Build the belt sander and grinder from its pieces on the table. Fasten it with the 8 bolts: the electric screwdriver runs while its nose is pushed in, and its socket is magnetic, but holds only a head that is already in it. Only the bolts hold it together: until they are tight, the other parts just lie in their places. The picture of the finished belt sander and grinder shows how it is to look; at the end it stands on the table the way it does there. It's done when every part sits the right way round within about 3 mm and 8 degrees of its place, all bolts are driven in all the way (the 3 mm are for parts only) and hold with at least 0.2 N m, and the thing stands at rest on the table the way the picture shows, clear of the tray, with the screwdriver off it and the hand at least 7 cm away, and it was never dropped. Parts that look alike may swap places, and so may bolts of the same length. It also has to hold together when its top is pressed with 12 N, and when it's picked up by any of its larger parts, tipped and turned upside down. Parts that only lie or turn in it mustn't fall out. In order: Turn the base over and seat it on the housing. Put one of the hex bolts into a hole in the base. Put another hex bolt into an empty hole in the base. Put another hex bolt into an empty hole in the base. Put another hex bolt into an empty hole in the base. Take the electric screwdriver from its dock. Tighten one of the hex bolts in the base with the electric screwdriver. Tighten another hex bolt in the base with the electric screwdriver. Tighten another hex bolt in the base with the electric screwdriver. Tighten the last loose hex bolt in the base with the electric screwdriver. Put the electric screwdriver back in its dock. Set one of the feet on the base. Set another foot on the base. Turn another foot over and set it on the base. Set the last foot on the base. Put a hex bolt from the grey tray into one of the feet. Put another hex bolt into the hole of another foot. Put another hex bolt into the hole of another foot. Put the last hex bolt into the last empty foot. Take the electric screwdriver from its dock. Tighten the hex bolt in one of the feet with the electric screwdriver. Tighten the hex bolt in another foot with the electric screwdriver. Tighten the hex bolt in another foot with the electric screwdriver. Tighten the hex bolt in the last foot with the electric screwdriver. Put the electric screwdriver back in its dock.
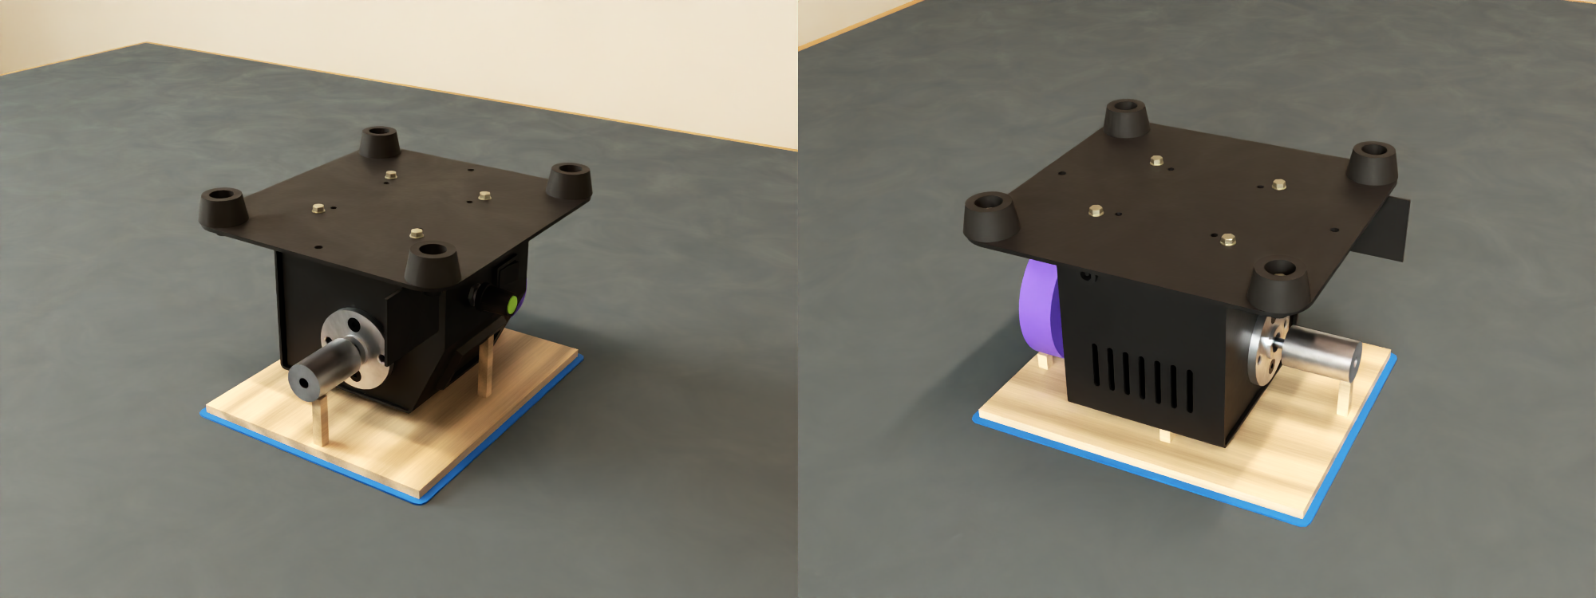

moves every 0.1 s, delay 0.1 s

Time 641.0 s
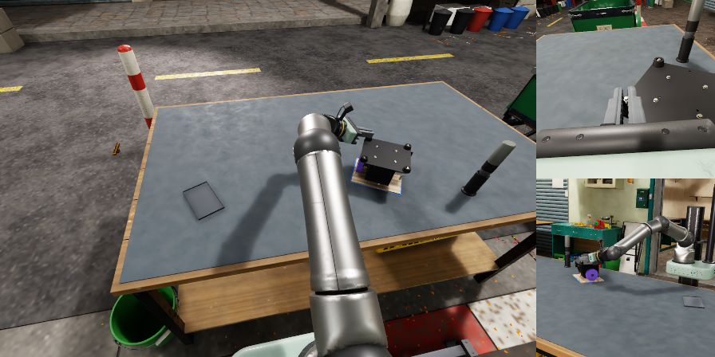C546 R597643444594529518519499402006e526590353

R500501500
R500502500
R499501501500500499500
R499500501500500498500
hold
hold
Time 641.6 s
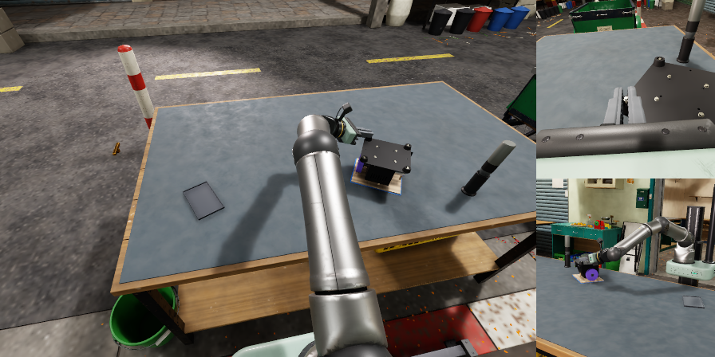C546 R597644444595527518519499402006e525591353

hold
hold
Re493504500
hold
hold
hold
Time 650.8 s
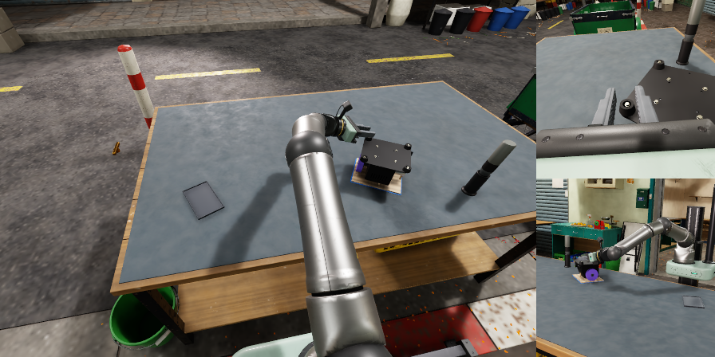C546 R596641444595527518519499402026e522591353

R500484500e500483501
R500479500e500478501
R500475500e500474501
R500470500e500470501
R500468500e500467501
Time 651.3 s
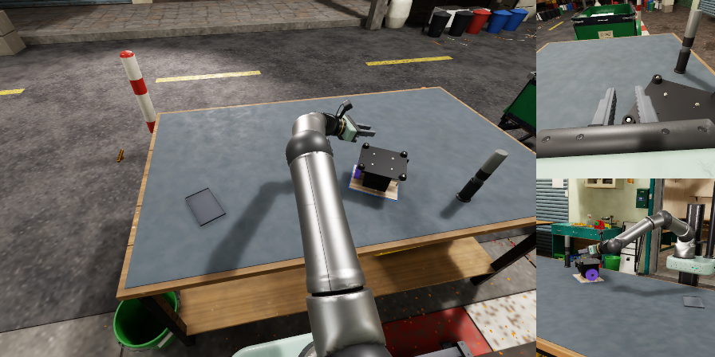C546 R596639444595527518520499402026e522590352

R500468500e500465502
R500467500e499464503
R500469500e498464504
R500472501e497466506
R501476501e497469507
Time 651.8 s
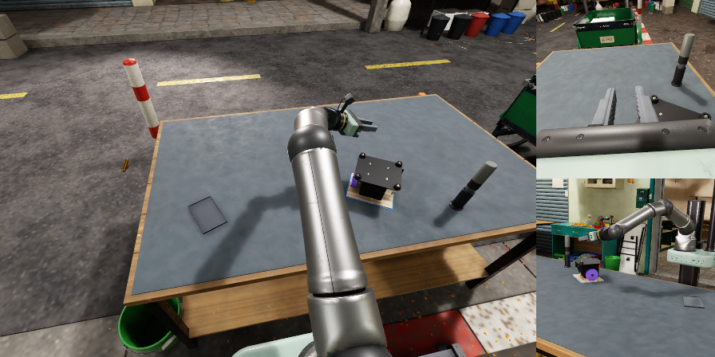C546 R596634444594527519520499402026e522586351

R500482501e497474507
R500488501e497479507
R500495501e497487506
R500499500e498493505
hold
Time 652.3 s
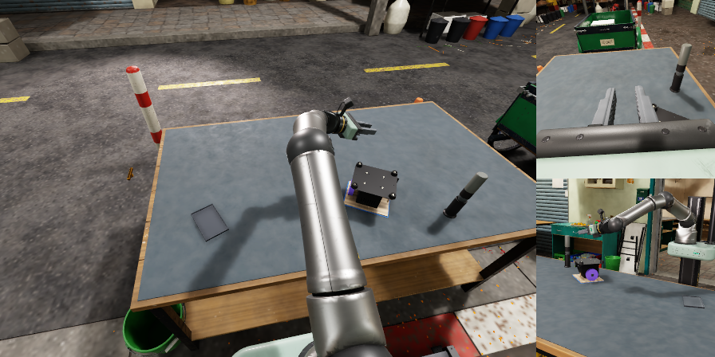C546 R597641444595527518519499402026e522591353

hold
hold
hold
hold
hold
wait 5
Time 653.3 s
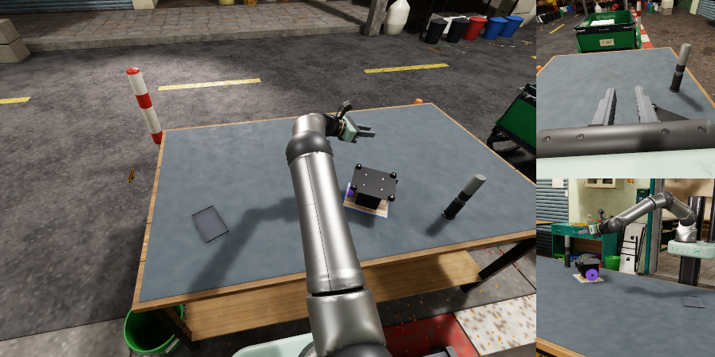C546 R597641444595527518519499402026e522591353

hold
B500494500
B500481500
B500465500
B500453500
B500447501
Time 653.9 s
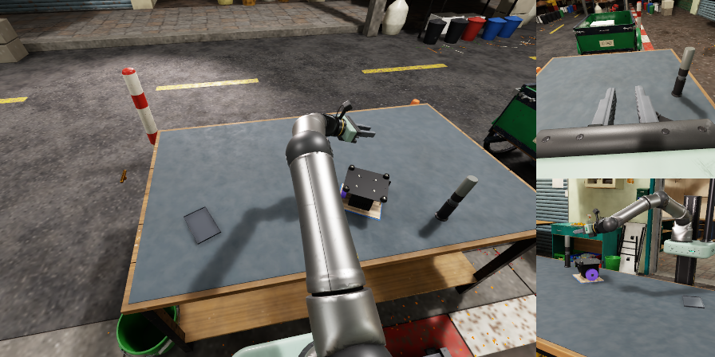C546 R597641444595527518519499402026e522591353

B500446501
B500449500
B500457500
B500470500
B500485500
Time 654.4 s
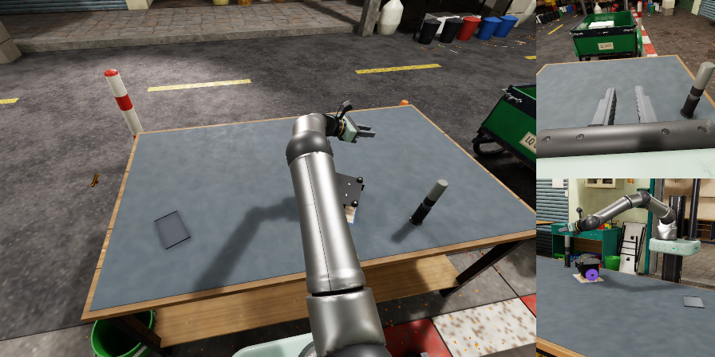C546 R596641444595527518519499402026e521591353

hold
hold
hold
hold
hold
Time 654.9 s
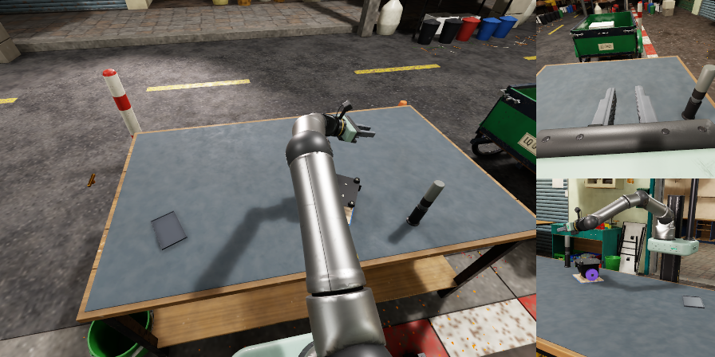C546 R597641444595527518519499402026e522591353

hold
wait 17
R500494500
R501485499
R509483491499504504500
R520489480497509510540
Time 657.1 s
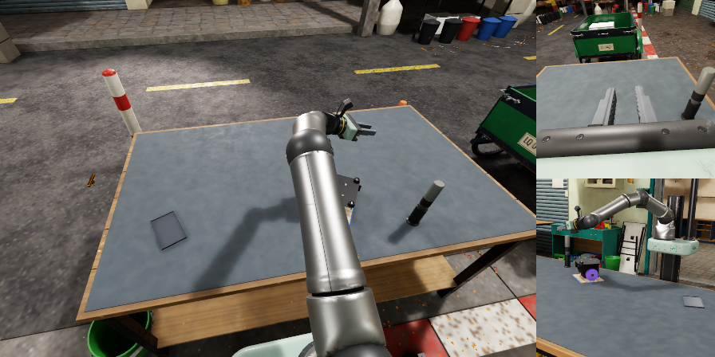C546 R597637443594528517519498402026e523587352

R528498472496513515540
R531506469496515519540
R531509470497516521511
R529510470499515522500
R524509472501515523500
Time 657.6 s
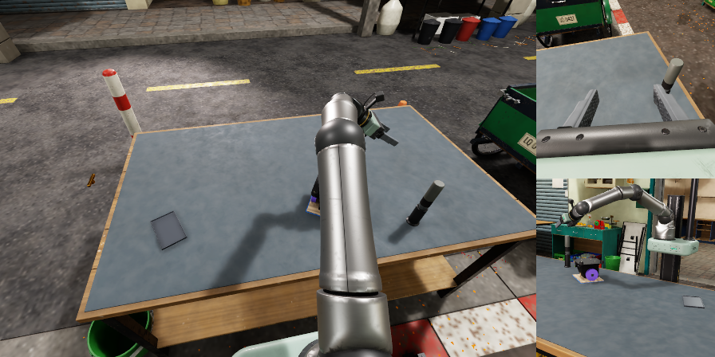C546 R613638428581558491493494400076e542581349

R521508474503515523500
R520510476505514522500
R520510476506513522500
R521509477508513522500
R522509477510513521500
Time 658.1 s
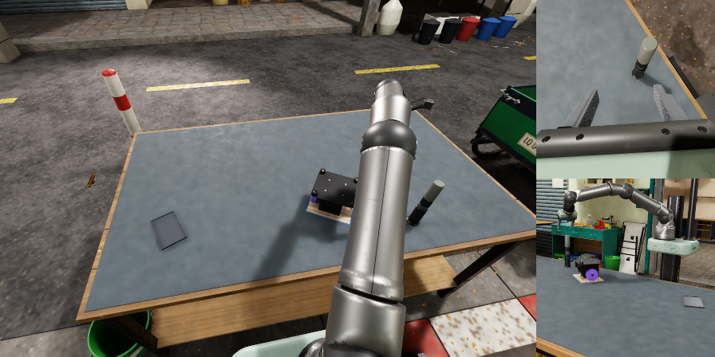C546 R624644414545587480469494405076e564580343

R524507475511513520500
R527505473512513519500
R529507473513513518500
R528510475512511515500
R522512481508507510500
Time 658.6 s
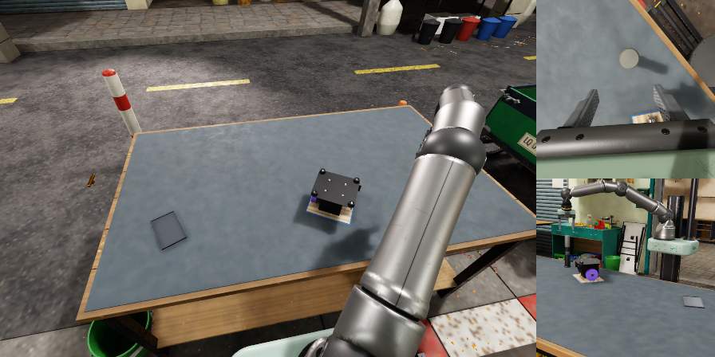C546 R639648399507600496448500415076e584576329

R512512489504504505500
R505509495
hold
R500501499
hold
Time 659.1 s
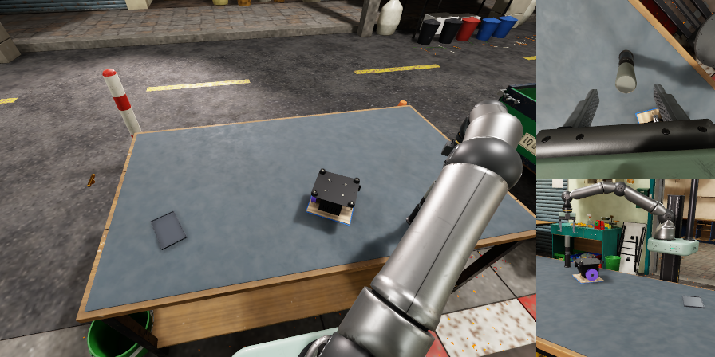C546 R644652395500600501443501418076e588576326

hold
hold
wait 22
R500503500
R500511500
R500520500
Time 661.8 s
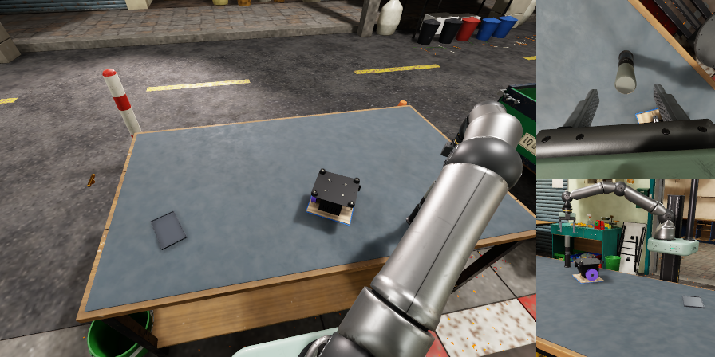C546 R644654395501600501443501418076e588576326

R500527499
R501530498
R501533499
R500531500
R500524500
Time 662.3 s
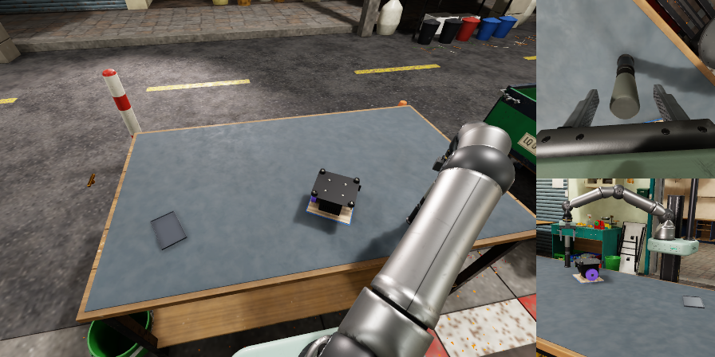C546 R644671394500600501443501418076e590583328

R500515500
R500507500
hold
hold
R500500500500500501460
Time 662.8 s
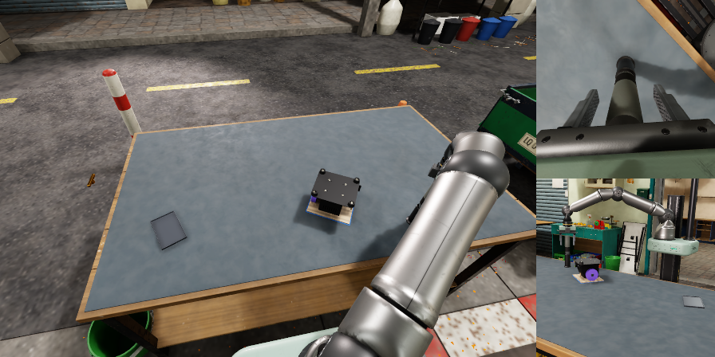C546 R644675394501600501443501418076e591584329

R500500500500500501460
R500500500500500500460
R500500500500500500490
R500500500500500500490
R500500500500500500490
hold
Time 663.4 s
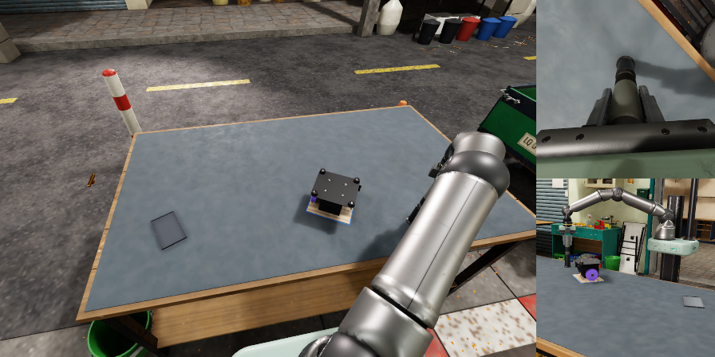C546 R644675394500600501443501418036e591585329

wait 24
R500497500
R501489500
R501477501
R500463501
R498456501
R497453501
